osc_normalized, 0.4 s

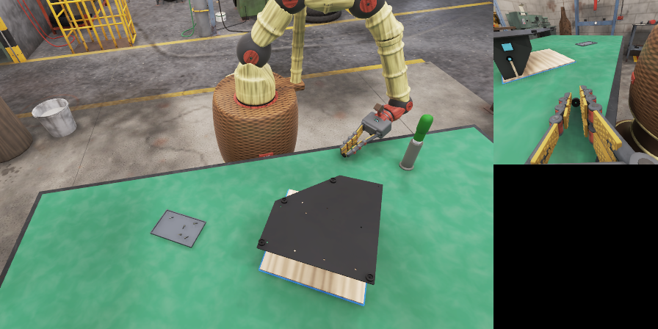R 335 280 33, 37 -87 -32, -92 -39 0, 16. Base. Camera 1067 -198 776, -71 10 -70, 20 98 -6

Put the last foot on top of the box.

[-0.001, -0.003, -0.009, -0.044, -0.021, -0.002, 0.82, 0.000, 0.000, 0.000]
